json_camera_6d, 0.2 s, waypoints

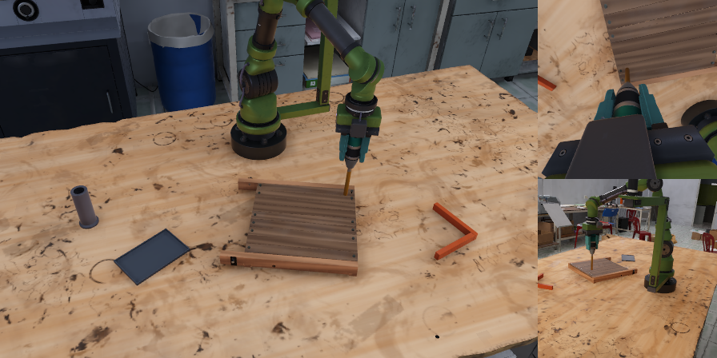R 197 -58 1136, -3 78 63, -99 -9 7, 35. Camera 857, 0 -77 -64
{"arm": {"position": [0.197, -0.058, 1.136], "rotation": [-0.111, 0.624, -0.773, -0.993, -0.090, 0.071], "gripper": 0.035}}

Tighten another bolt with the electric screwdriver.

{"arm": {"position": [0.211, -0.057, 1.133], "rotation": [-0.111, 0.621, -0.776, -0.994, -0.075, 0.083], "gripper": 0.001}}
